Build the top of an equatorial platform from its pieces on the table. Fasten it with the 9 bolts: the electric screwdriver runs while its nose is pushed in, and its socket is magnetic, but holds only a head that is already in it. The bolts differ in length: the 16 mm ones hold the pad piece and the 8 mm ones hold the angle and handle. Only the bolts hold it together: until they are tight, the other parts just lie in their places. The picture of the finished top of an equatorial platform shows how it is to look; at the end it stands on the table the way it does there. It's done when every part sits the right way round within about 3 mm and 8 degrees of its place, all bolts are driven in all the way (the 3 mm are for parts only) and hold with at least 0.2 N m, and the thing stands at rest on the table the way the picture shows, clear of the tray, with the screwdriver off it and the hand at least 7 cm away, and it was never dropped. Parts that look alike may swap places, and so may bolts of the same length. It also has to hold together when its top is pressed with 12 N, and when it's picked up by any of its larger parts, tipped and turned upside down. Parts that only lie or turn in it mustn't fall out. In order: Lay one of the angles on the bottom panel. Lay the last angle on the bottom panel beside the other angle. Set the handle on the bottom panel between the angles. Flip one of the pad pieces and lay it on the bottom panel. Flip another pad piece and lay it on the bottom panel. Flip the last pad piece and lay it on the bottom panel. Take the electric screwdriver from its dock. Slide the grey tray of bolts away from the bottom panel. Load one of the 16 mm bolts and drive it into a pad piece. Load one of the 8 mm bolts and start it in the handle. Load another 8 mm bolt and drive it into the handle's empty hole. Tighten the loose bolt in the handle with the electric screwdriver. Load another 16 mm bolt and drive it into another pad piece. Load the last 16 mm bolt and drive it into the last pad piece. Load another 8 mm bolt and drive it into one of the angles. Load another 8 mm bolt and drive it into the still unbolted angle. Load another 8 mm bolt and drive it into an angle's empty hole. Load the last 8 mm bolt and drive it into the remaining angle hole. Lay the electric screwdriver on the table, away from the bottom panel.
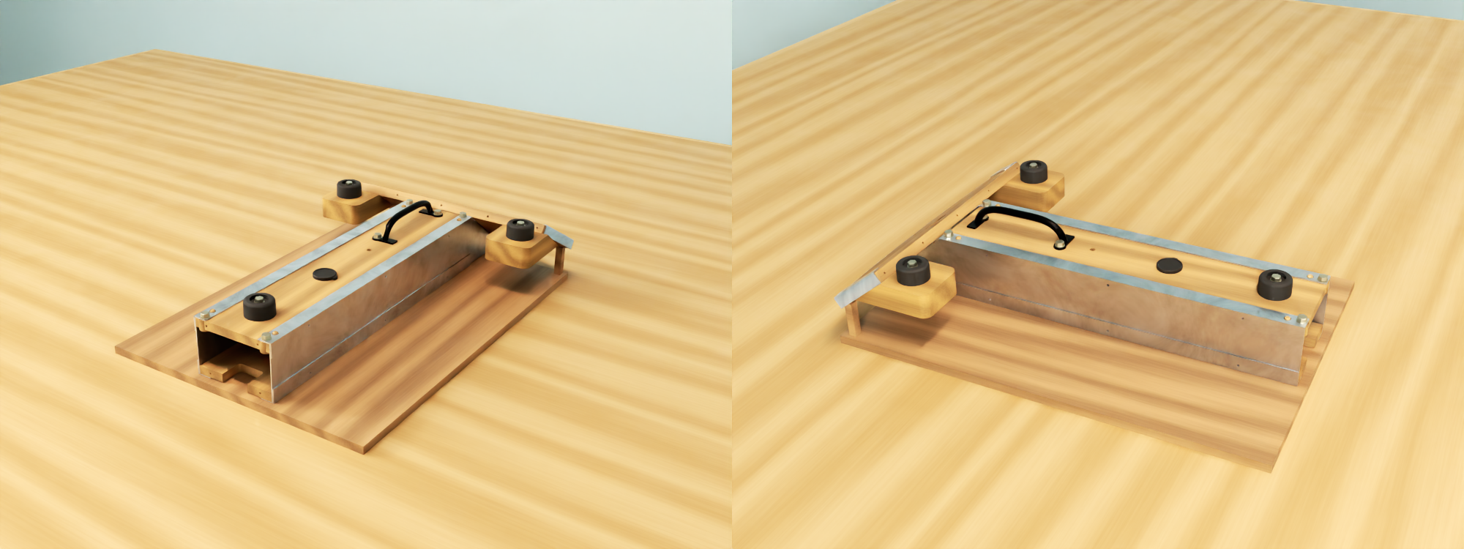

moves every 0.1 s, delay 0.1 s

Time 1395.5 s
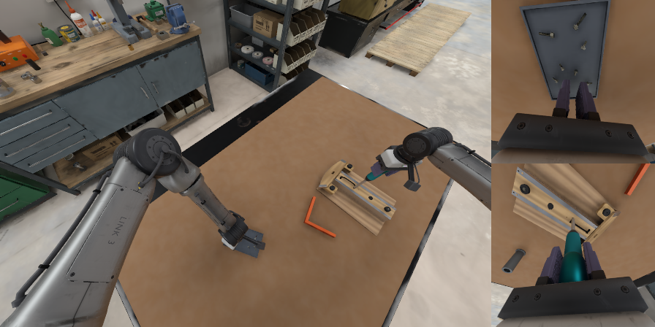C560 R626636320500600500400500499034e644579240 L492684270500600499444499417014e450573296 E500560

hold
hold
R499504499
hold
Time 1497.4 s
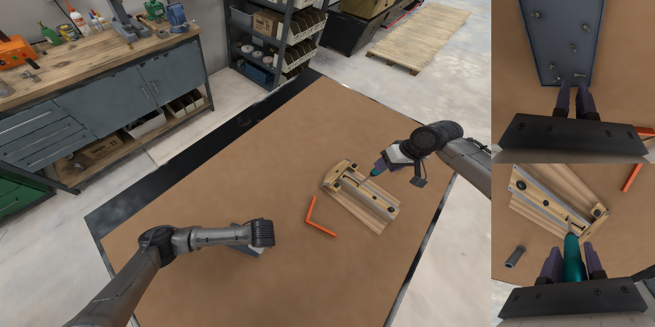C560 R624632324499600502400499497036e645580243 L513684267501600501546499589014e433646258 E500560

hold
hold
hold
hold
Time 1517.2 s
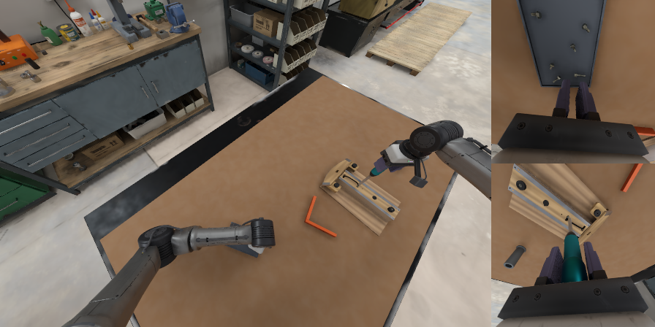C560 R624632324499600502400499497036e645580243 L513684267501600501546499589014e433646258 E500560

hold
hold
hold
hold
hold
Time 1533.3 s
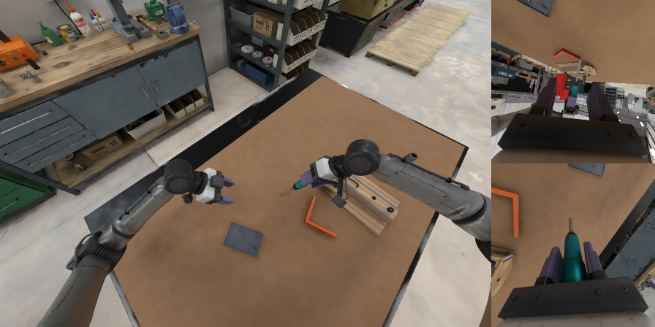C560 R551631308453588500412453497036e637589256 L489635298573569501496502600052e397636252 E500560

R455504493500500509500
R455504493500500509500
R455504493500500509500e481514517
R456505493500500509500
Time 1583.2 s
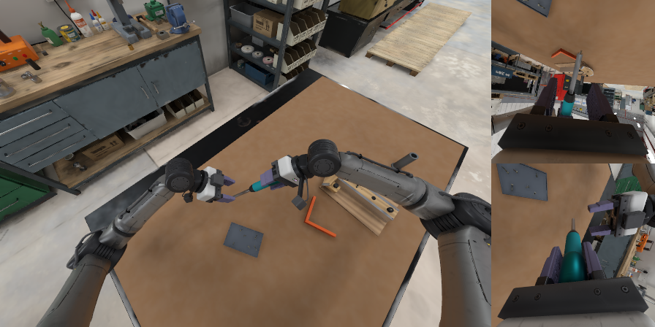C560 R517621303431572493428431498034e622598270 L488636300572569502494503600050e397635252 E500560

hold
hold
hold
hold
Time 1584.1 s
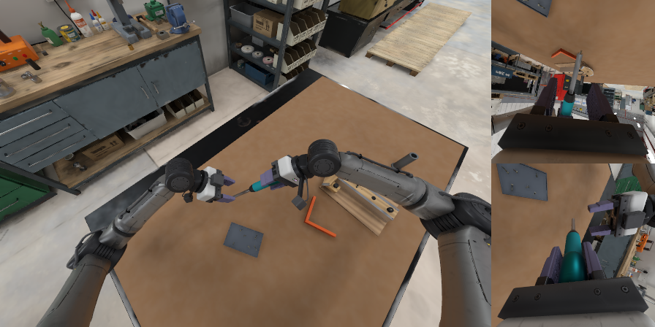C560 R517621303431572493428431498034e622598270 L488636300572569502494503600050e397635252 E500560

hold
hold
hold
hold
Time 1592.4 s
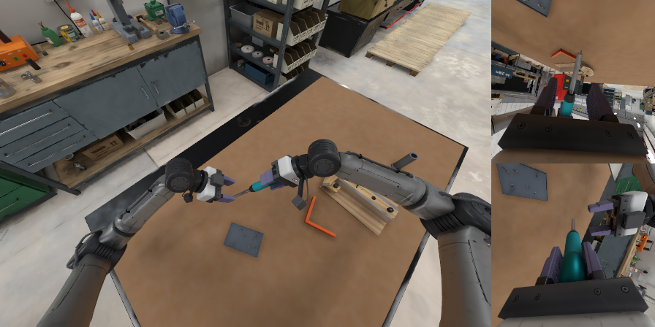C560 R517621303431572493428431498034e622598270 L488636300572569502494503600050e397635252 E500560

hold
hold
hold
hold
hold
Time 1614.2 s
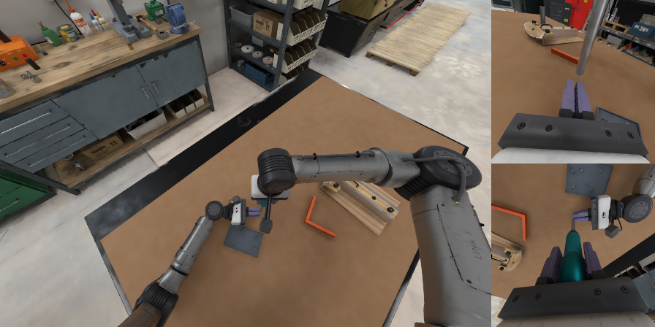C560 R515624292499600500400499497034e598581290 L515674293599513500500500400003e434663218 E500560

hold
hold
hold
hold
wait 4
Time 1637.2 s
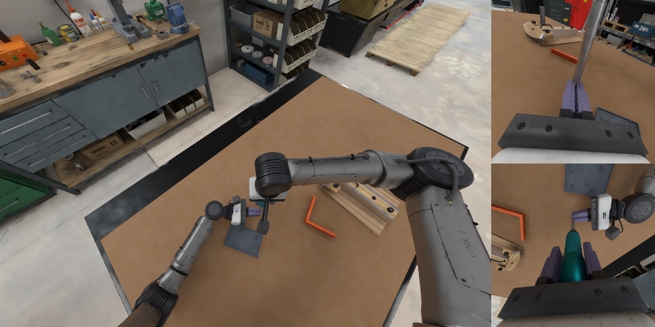C560 R514627292500600501400500497034e597582290 L515673292599513500500500400002e434663218 E500560

R499496500
hold
R499495499
R499495499
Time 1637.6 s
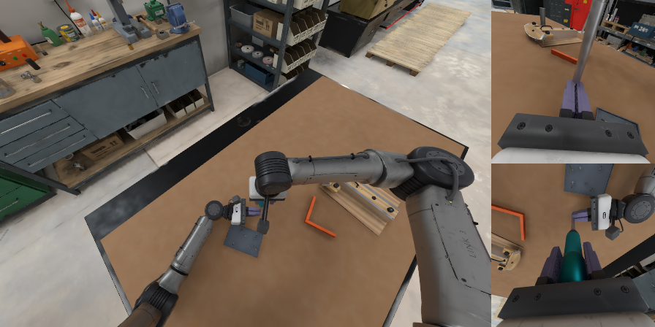C560 R514626292500600501400500497034e597582291 L515673293599513500500500400002e434663218 E500560

R498494499
hold
R500496501
hold
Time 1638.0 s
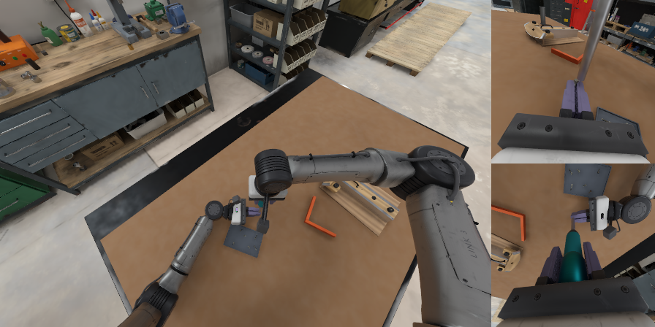C560 R514625292499600499400499497034e596581291 L515673293599513500500500400002e434663218 E500560

R501497501 L500501500
hold
R500499500
hold
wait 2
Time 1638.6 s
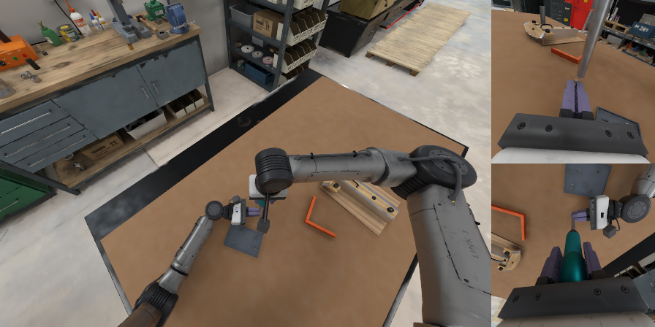C560 R514624292499600500400499497034e597581291 L515674293599513500500500400002e434663218 E500560

hold
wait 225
R500501501
R500502502
R500503503
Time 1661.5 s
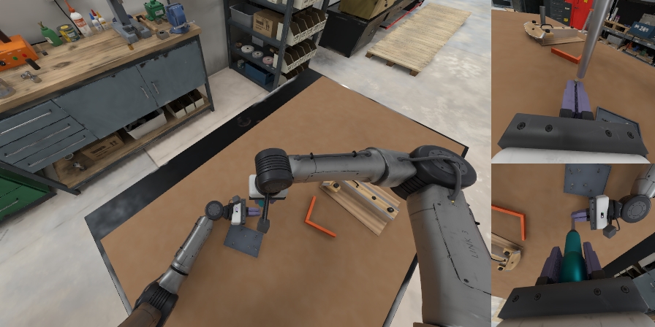C560 R514624292499600500400499497034e597581291 L515674293599513500500500400002e434663218 E500560

R500503503
R500503501
R500502500
R500501500
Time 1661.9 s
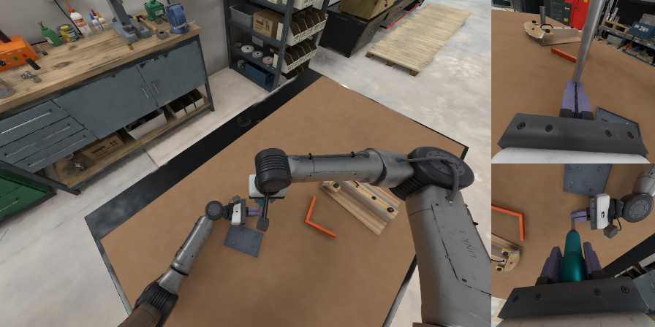C560 R514626293499600500400499497034e597582291 L515674293599513500500500400002e434663218 E500560

R500500500
hold
L500499500
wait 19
R500499500
R501498500
hold
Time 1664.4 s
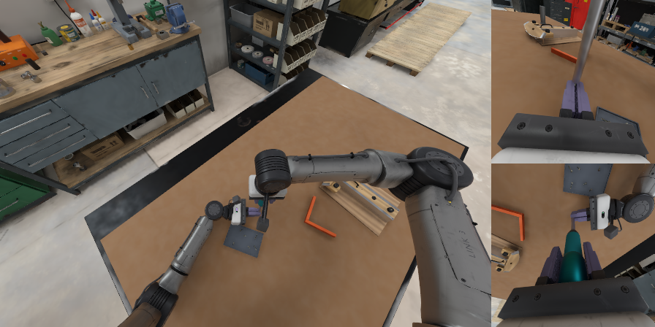C560 R514626293499600500400499497034e597582291 L515673293599513500500500400002e434663218 E500560

hold
R500500500
R500501500
R500502499
R500504499
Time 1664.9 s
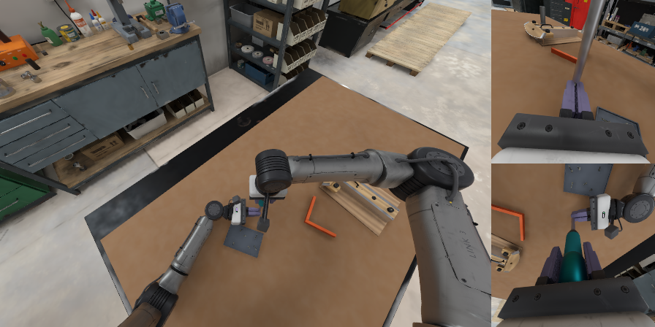C560 R514626293499600500400499497034e597582290 L515673293599513500500500400002e434663218 E500560

R501505500
R501506501
hold
R500504500
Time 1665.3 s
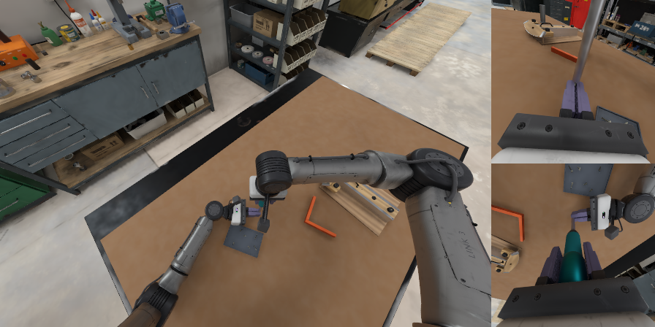C560 R514628293499600500400499497034e597583290 L515674292599514500500499400002e434663218 E500560

hold
hold
hold
hold
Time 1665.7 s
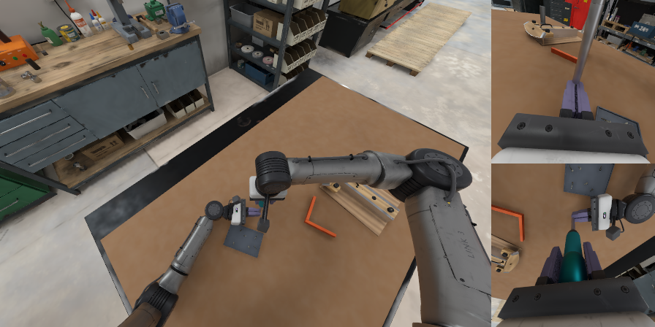C560 R514628293499600500400499497034e597583290 L515674293599513500500499400001e434663218 E500560

R500499500
R500497499
R500498500
R500499500
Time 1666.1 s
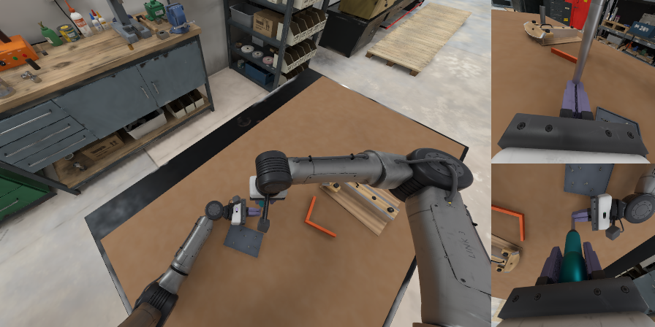C560 R514627293499600500400499497034e597583290 L515673293599513500500500400001e434663218 E500560

hold
hold
hold
hold
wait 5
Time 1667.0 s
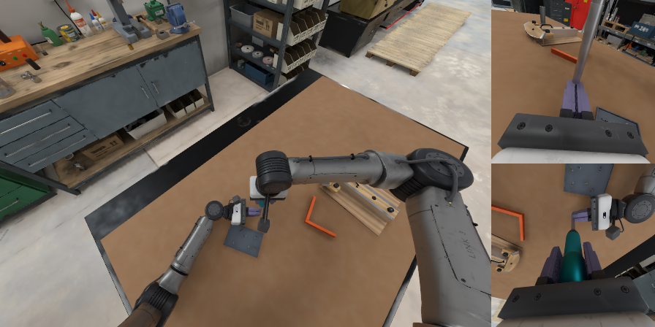C560 R514627293499600500400499497034e597583290 L515673293599513500500500400001e434663218 E500560

hold
hold
hold
hold
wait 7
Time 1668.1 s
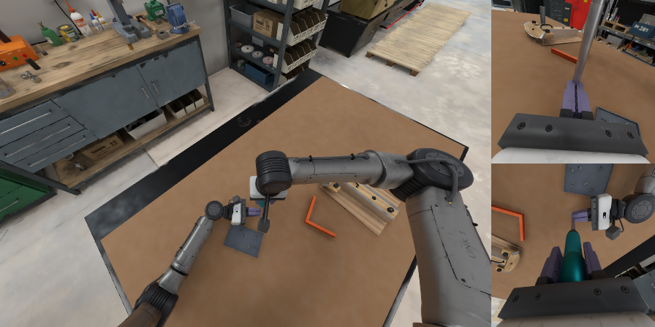C560 R514627293499600500400499497034e597583290 L515673293599513500500500400001e434663218 E500560

hold
hold
L500501500500500500514
L500501500500500500511
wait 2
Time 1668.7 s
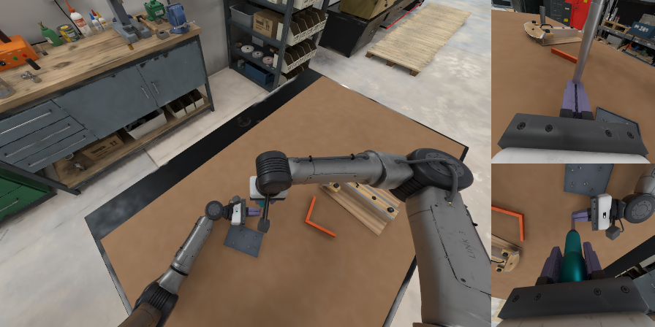C560 R514628293499600500400499497034e597583290 L515674292599513500500500400001e434663218 E500560

hold
hold
hold
hold
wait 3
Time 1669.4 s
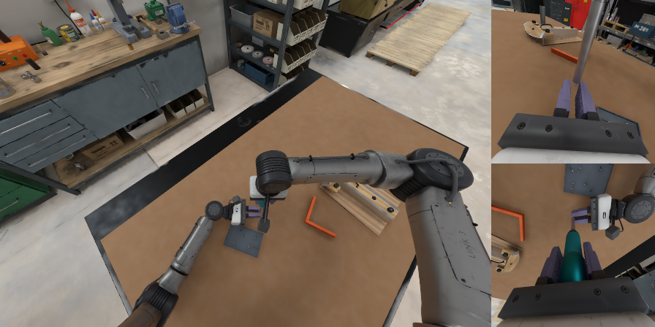C560 R514627293499600500400499497034e597583290 L515674292599513500500500400012e434663218 E500560

hold
R500497501 L499500500
R501493501 L496500500
R501490501 L493501500
R500489500 L489502500
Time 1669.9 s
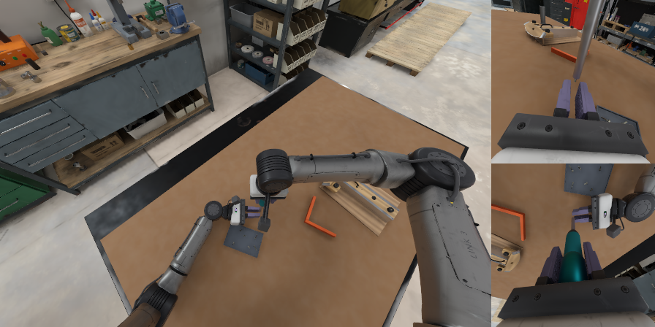C560 R515626293499600500400499497034e597582290 L514674292599513500500500400012e434663218 E500560

R499489500 L487503500
R499491500 L486504500
R500494500 L489503500
L493502500
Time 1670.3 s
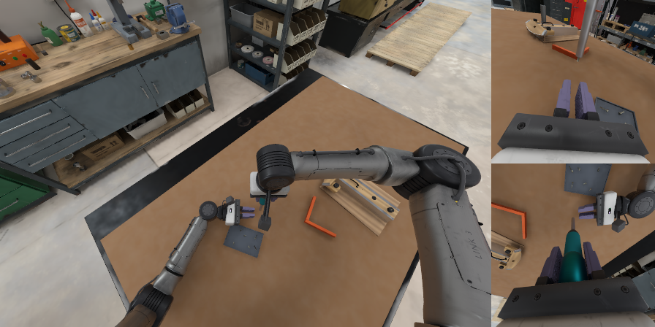C560 R515622293499600500400499497034e597580291 L508675292599513500500500400012e431662217 E500560

L497501500
hold
hold
L500500500
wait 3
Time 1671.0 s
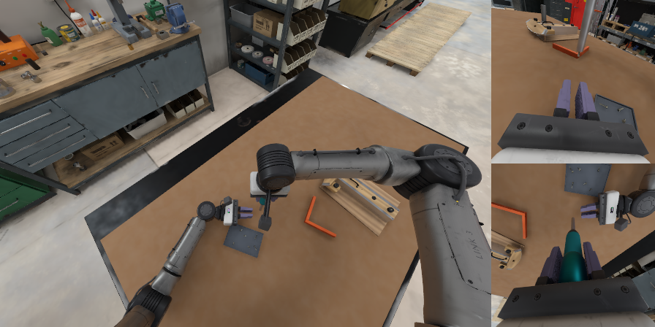C560 R515622293499600500400499497034e597580291 L507675292599513500500500400012e429662216 E500560

hold
hold
hold
hold
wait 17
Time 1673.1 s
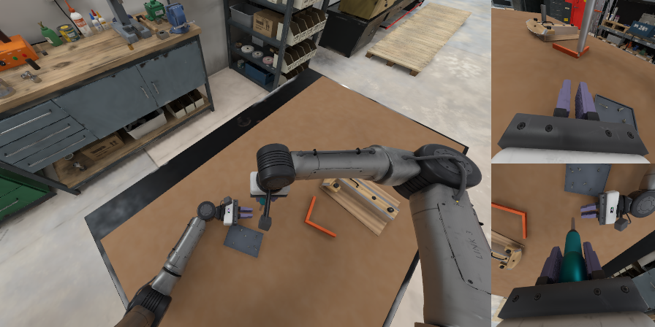C560 R515622293499600500400499497034e597580291 L507675292599513500500500400012e429662216 E500560

hold
hold
hold
hold
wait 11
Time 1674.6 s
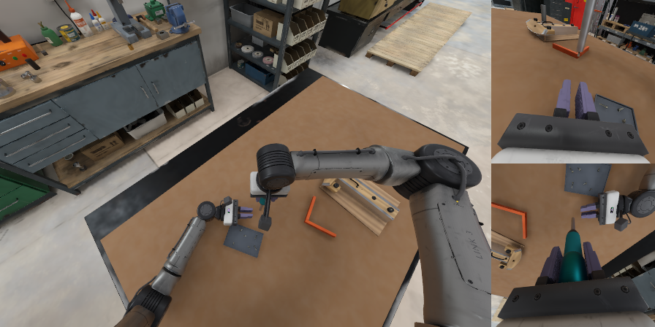C560 R515622293499600500400499497034e597580291 L507675292599513500500500400012e429662216 E500560

hold
hold
hold
hold
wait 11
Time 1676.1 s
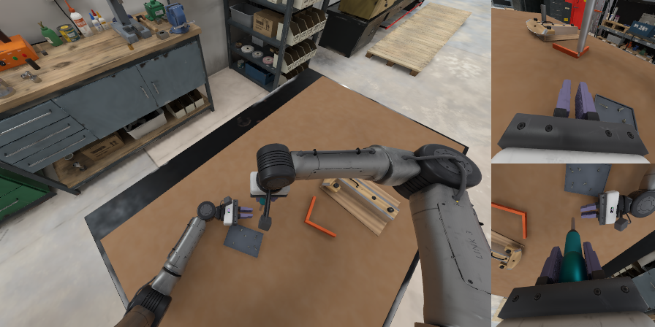C560 R515622293499600500400499497034e597580291 L507675292599513500500500400012e429662216 E500560

hold
hold
hold
hold
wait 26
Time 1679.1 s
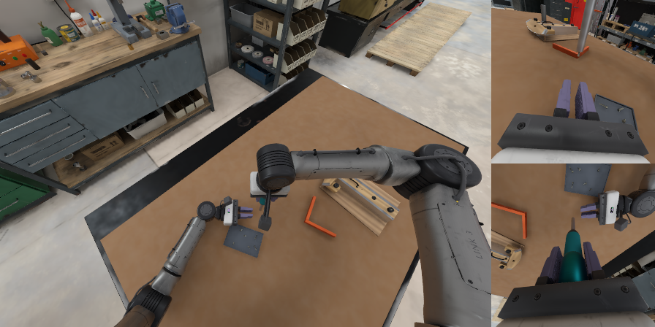C560 R515622293499600500400499497034e597580291 L507675292599513500500500400012e429662216 E500560

hold
hold
hold
hold
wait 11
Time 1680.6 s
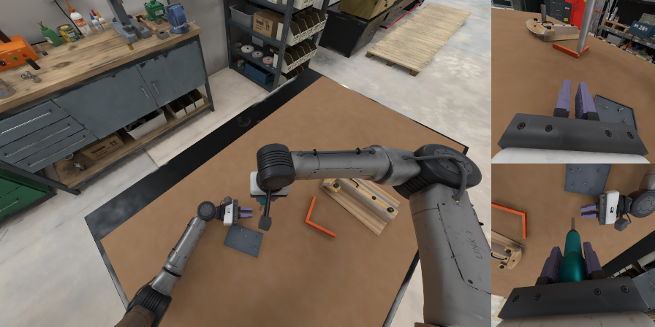C560 R515622293499600500400499497034e597580291 L507675292599513500500500400012e429662216 E500560

hold
hold
hold
hold
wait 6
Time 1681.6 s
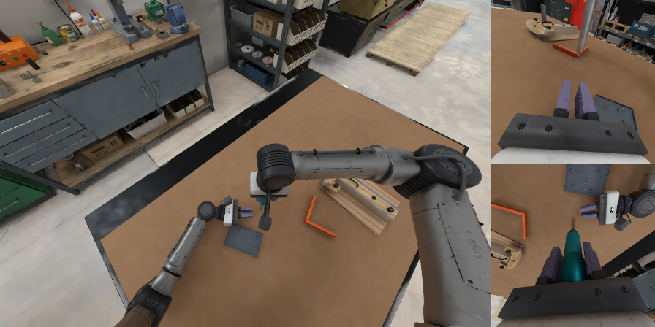C560 R515622293499600500400499497034e597580291 L507675292599513500500500400012e429662216 E500560

hold
hold
hold
R502499501e501496500 L501500499
R505500502 L502500497500502501500e500500501
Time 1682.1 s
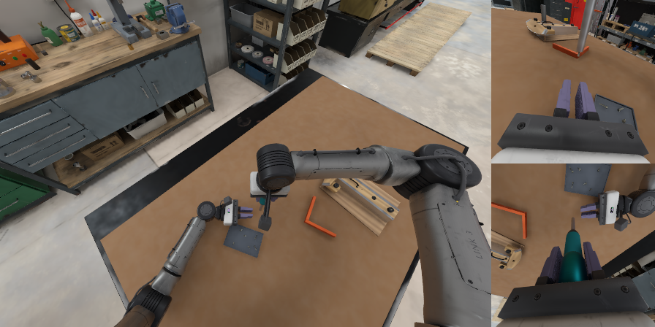C560 R515622293499600500400499497034e597580291 L507675292599513500500500400012e429662216 E500560

R511500505 L506499494500505504505
R518500508 L512498489501509507500
R528501512 L516498484501513511500
R537500515 L519498480502516514500
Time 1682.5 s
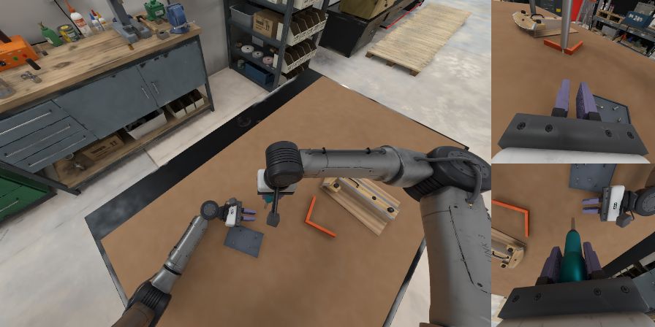C560 R521622295499600500400499497034e602579289 L511675288597521490490500401017e429662218 E500560

R542500518 L518500478503517518497
R544501518 L516501476504518521500
R545503518 L511502476505517524500
R545503519 L506503479506515525500
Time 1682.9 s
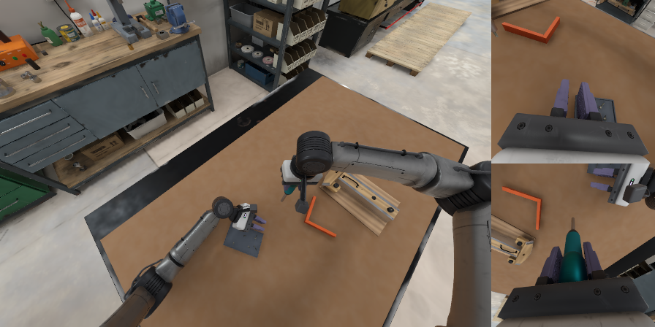C560 R539623303499600500400499497034e616578280 L519675278581549468465497406017e428659228 E500560

R545502520 L501503483508512525500
R545501520501500499500e522494478 L496504486510510526500
R545500520 L492504489511507526500e505492520
R546501520 L488505493513505526500
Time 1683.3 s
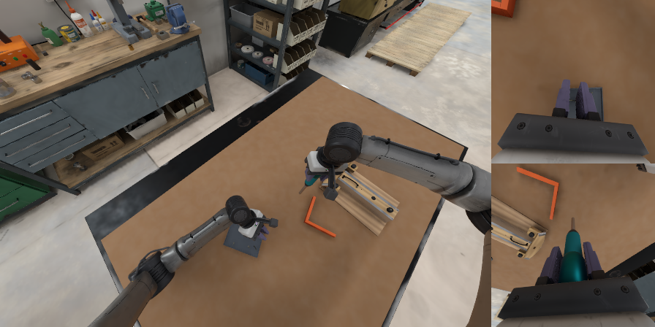C560 R559622310499600500400499498034e628576266 L519675269549579464450492414014e428653239 E500560

R545502520 L485505497515503525500
R542501521e511495486 L484503500516501523500
R541502521 L484504502516499520500e502495511
R542502519e508498490 L487506504514499515500
